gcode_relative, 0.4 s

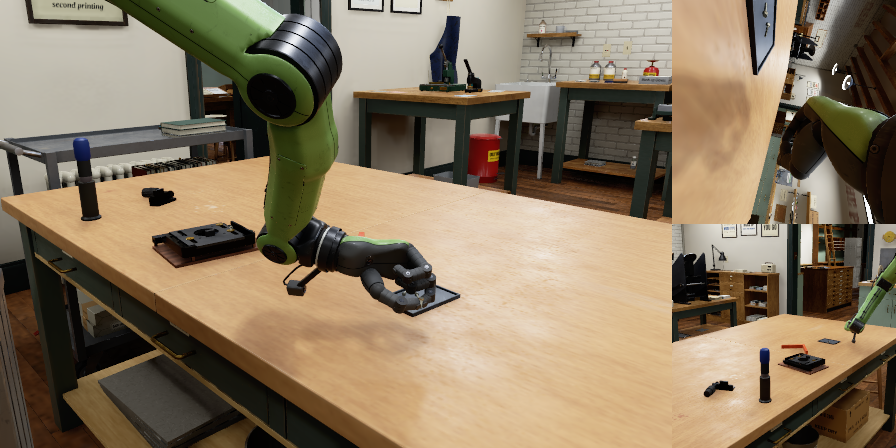R -76 -604 63, -90 -14 -40, 9 -99 14, 0, tips 17 41 106, 19 54 108, 6 44 71, -10 41 63. Base. Camera -639 -190 389, 86 -43 -29, -45 -89 -1

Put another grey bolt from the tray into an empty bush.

G91 G1 X12.2 Y-1.7 Z1.9 A0.1 B-0.1 C0.4 S0.0
M100 (base) 0.0 0.0 -12.4
